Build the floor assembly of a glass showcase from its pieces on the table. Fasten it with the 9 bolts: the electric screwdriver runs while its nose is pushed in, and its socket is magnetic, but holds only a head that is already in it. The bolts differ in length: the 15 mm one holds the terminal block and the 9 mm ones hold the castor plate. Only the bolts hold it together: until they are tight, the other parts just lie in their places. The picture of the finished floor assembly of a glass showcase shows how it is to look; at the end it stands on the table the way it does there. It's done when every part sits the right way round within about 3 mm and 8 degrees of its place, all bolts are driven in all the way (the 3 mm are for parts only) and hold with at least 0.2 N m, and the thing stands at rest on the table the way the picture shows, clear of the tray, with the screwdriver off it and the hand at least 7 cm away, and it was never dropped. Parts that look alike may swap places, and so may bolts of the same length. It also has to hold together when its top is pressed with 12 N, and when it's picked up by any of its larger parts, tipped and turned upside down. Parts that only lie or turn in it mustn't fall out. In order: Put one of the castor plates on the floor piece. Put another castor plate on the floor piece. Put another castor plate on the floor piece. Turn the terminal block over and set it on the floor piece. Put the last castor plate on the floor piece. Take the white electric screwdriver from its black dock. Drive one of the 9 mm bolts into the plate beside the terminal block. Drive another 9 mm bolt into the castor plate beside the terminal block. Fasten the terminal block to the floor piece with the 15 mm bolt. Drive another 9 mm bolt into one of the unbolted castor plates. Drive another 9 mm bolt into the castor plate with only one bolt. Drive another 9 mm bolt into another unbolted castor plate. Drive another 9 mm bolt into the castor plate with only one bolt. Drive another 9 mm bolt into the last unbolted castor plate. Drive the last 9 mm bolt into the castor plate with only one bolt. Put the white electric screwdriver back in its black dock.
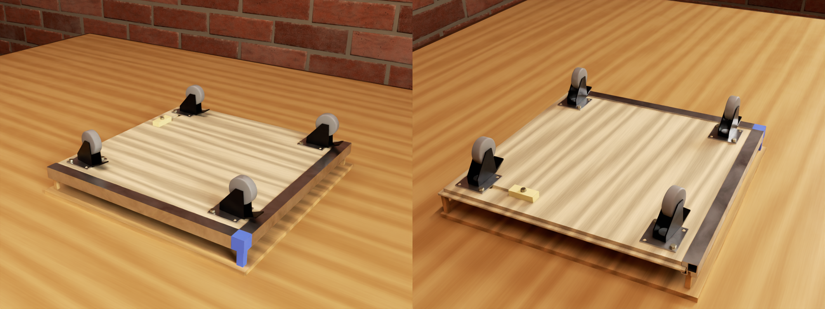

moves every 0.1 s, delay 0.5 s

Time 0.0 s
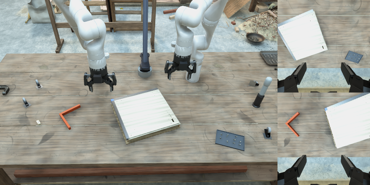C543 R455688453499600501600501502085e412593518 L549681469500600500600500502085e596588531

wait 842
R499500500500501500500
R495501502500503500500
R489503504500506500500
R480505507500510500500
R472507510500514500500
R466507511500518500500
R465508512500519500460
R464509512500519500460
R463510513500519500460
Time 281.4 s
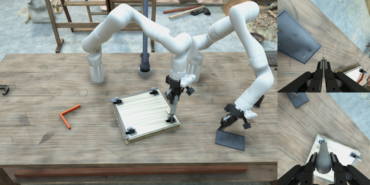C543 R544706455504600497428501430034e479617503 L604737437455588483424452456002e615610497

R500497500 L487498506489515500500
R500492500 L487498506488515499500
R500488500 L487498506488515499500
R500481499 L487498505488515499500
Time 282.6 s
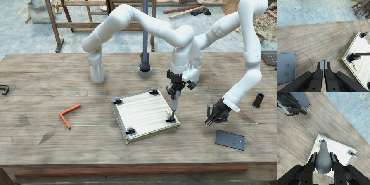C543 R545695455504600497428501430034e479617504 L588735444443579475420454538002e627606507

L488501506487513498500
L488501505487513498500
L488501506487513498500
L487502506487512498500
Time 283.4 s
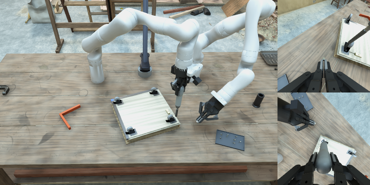C543 R549690455504600497428501430034e485621503 L577735449436571472443480579002e638610511

L493501503492506499500
L497500501496503500500
L498500501499502500500
hold
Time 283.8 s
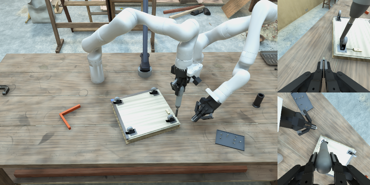C543 R549690455504600497428501430034e484621503 L572736452433567469458499591002e647615512

hold
hold
hold
hold
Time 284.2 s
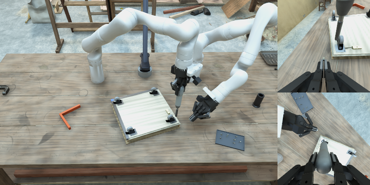C543 R549690455504600497428501430034e485621503 L570737453431565469465508593002e654619513

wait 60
R500497499500501499500
R500496498500502497500
R500493496501505494500
R500491495502508490500
R499491494503510487500
R499494493503511486500
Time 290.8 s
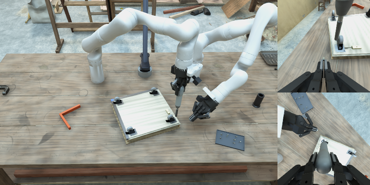C543 R549690455504600497428501430034e485621503 L570737453431565469466508594002e653619513

R500500494503510488500
R501504496503507490500
R502507497502505493500
R502508498501503495500
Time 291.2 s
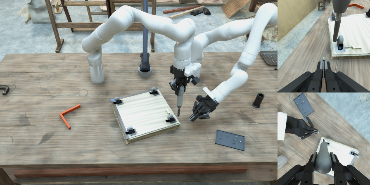C543 R549689454512599498424508435034e479617503 L570737453431565469466508594002e653619513

R503506500
R501505500
hold
hold
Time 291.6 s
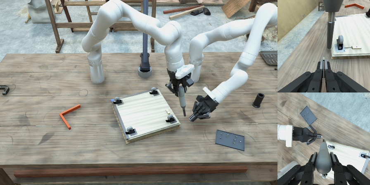C543 R550688451529596499419524447034e468610503 L570737453431565469465508593002e653620513

hold
hold
hold
hold
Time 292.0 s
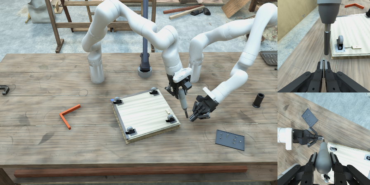C543 R551691451533595499418528449034e465609502 L570737453431565469466508594002e653619513

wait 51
R501499499
R503500499
R505501498
R506501498
R506499497
R504500498 L501499500
R502502500
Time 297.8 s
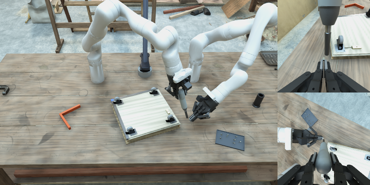C543 R551692451533595499418528449034e466610502 L570737453431565469466508594002e653619513

R500502502
R499500502 L499500500
R499499499
R500499497501500500500
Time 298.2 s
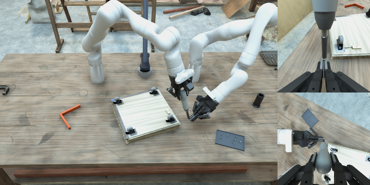C543 R553692450532595499418527449034e468612501 L570737453431565469466508594002e653619513

R501498499
R502498502
R501499502
R500500500
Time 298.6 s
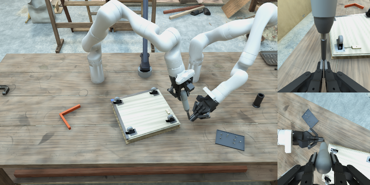C543 R553693450533594498418527449034e468611502 L570737453431565469466508594002e653619513

R499501499
hold
hold
hold
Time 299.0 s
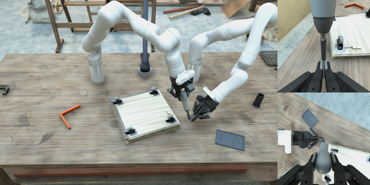C543 R554693450532595499418528450034e468612501 L570737453431565469466508594002e653619513

hold
L500499500499500500500
hold
hold
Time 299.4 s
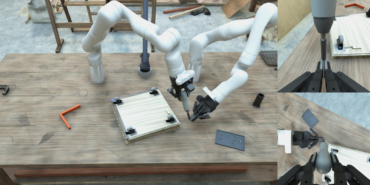C543 R554693450533595499418528449034e468612501 L570737453431566469465508593002e653619513

hold
hold
hold
hold
hold
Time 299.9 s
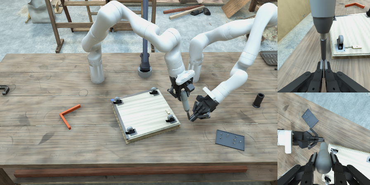C543 R554693450533594499418528449034e468612501 L570737453431565468465509593002e654620513

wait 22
L500500500500500500514
L500500500500500500506
hold
hold
R500496500 L501500500
R499495500 L503498501
R499493500 L507496502
R498490502499499501500 L512493503502499499500
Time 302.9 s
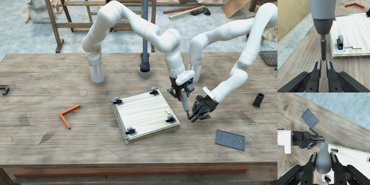C543 R553694450532595499418528449034e468612501 L570737453431566469466509593011e654620513

R496485506499498503500 L517492503503498498500
R495482513498495506500 L521492501505497495500
R493485520497493509500 L525496498508496493500
R493496526497490512500 L524497495510495492500
